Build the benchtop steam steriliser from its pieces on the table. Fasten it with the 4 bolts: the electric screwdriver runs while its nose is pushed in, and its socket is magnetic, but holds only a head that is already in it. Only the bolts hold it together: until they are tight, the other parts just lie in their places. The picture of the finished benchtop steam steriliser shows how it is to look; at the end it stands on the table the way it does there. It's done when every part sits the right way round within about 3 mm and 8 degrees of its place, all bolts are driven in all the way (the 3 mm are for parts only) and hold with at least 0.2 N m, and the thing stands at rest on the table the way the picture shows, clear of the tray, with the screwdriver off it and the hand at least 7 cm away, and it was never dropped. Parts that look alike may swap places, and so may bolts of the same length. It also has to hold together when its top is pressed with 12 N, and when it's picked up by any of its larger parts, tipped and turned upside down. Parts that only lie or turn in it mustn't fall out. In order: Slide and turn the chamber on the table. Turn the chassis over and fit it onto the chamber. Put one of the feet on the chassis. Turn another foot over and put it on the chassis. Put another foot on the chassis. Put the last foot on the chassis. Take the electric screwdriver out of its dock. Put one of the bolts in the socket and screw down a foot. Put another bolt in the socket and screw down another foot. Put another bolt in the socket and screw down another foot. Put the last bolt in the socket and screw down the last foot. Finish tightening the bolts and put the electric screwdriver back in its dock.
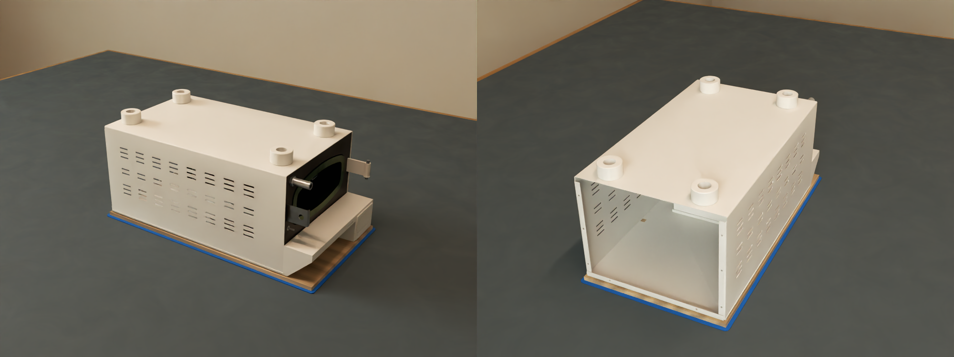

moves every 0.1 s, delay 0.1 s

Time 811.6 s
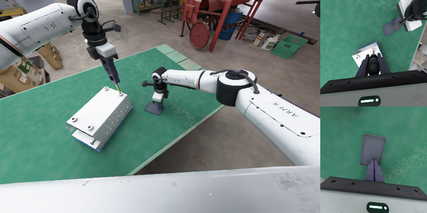C554 R502646352501600500530500595002e554553305 L447588353501600500577500436030e405530291

L499501502
L498500501
L498500499
L499501498
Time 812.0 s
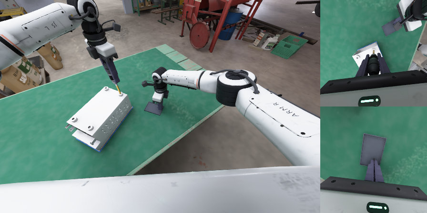C554 R502646352501600500530500595002e554553305 L446588354501600500577499436030e405530291

L501500498
L502500499
L502501500
L502501501
